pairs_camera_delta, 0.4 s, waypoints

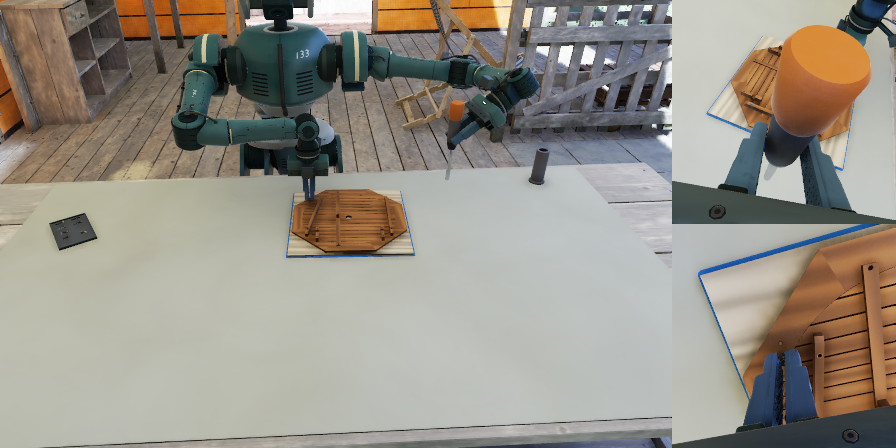R -76 -83 1486, 1 83 55, 100 0 -2, 5. L 300 -223 1316, -78 60 20, -21 -55 81, 29. Base. Camera 793, -1 -83 -55

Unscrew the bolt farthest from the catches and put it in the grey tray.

R: position x=+0 y=+0 z=-1 rotation rx=-0.6 ry=-41.5 rz=-27.5 grip=-5 | L: position x=+0 y=-1 z=+0 rotation rx=+0.0 ry=+0.0 rz=+0.1 grip=-29 | base forward=+0 left=+0 turn_left=+0.0
